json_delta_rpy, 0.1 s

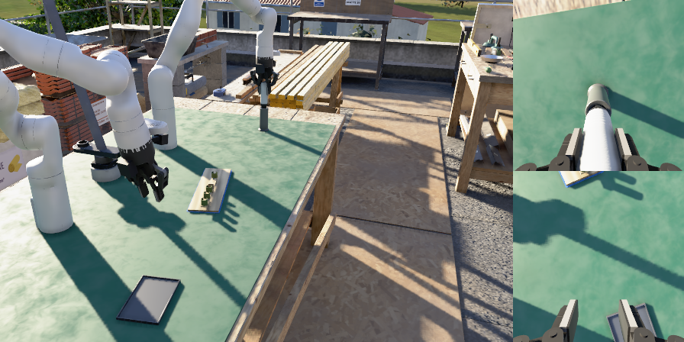R 419 -381 200, 5 25 -97, 98 -18 0, 40. L 384 660 191, 1 1 -100, 99 -15 1, 32. Camera 958 -1223 702, -28 86 -42, 95 31 1

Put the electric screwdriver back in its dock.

{"left": {"position": {"x": 0.6, "y": -0.8, "z": -1.9}, "grip": 0.00}}
